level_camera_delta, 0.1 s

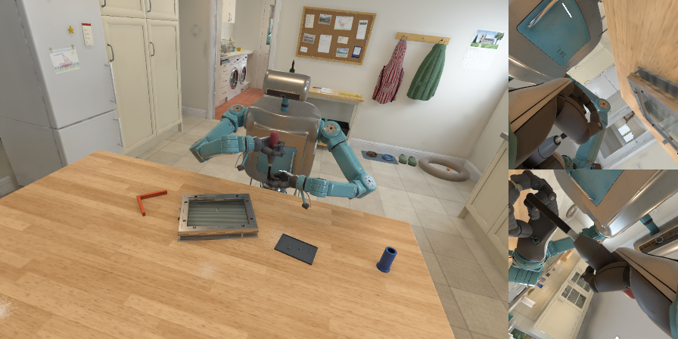R 170 412 919, 92 0 -39, 39 -5 92, 0, tips 36 62 103, 20 35 70, 5 35 69. L 109 578 945, -98 14 -13, 13 0 -99, 0, tips 18 -39 106, 19 -52 108, 7 -44 70. Base. Camera 1501, 5 48 87, 99 -10 0

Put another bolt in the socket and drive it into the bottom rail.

R500499500500500501500t499503499i502511486m500509489 L500497500500501500500t500499500i500501499m500500499
